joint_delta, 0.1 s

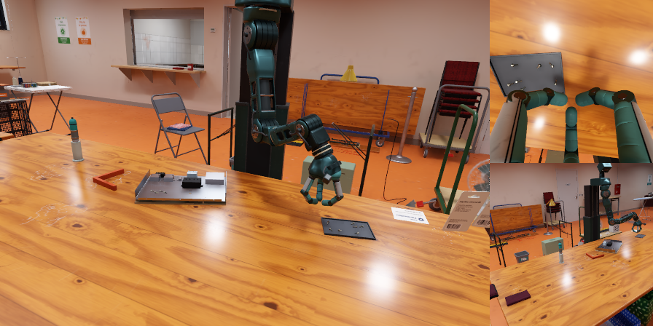R joints -37 8 106 15 -77 158, 380 261 68, 0 -1 -100, -49 -87 1, 15, tips 0 -16 137, 14 8 136, -14 8 137. Torso joints 686. Base. Camera 1263 180 494, -93 -17 -34, -19 98 5

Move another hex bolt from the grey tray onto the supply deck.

R453562408524525464499t500500500i500500500m500500500 B500500500
